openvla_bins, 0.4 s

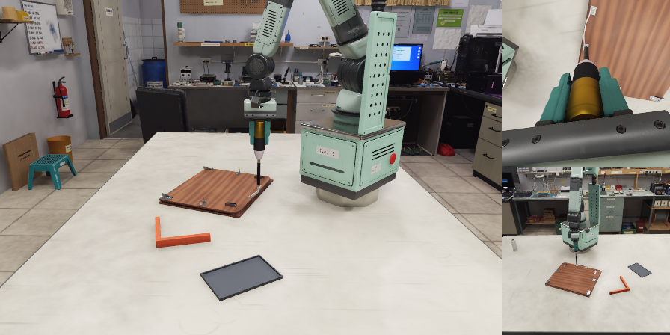R 25 -85 1184, -1 94 33, -100 0 -2, 34. Camera 487, 1 -94 -33

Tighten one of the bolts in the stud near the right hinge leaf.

89 120 103 128 128 128 1
